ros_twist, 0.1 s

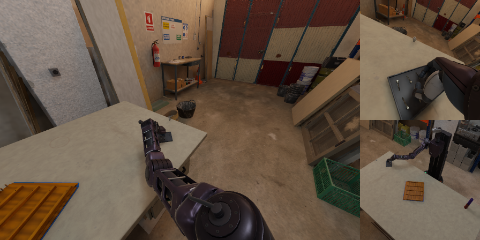R 590 -504 20, 31 -4 -95, -11 -99 0, 6, tips 15 26 90, 15 53 91, 5 37 62, -8 34 55, -18 33 50. Base. Head -54 33. Camera 103 -75 551, 49 -68 -54, -81 -58 0

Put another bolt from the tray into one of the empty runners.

twist: {linear: {x: 0.004, y: 0.003, z: 0.003}, angular: {x: 0.00, y: 0.00, z: 0.00}}
gripper: {position: 0.006}
thumb: {thumb_x: 0.000, thumb_y: 0.000, thumb_z: 0.000}
index: {index_x: 0.000, index_y: 0.000, index_z: 0.000}
middle: {middle_x: 0.000, middle_y: 0.000, middle_z: 0.000}
ring: {ring_x: 0.000, ring_y: 0.000, ring_z: 0.000}
little: {little_x: 0.000, little_y: 0.000, little_z: 0.000}
cmd_vel: {linear: {x: 0.000, y: 0.000}, angular: {z: 0.00}}
head: {pan: 0.00, tilt: 0.00}
